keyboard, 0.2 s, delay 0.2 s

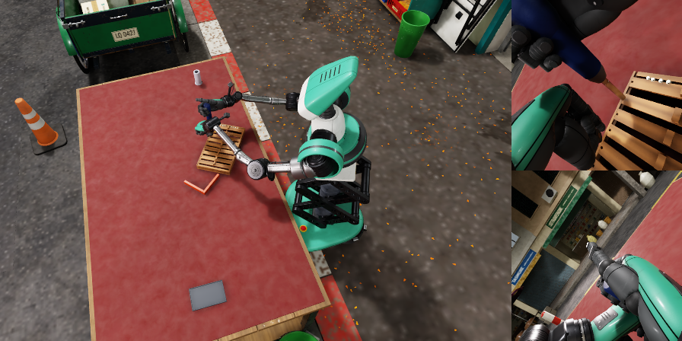R -293 1357 1278, -34 -5 -94, -94 -1 34, 0, tips 66 95 80, 22 48 83, 5 43 81, -12 40 75, -29 48 77. L -291 1517 1272, 0 100 0, 64 0 -77, 0, tips 21 -44 81, 17 -48 125, 7 -43 74, -10 -40 66, -22 -39 59. Base. Camera 1579, -1 83 56, 100 2 0

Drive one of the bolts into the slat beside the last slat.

R> f2 s1
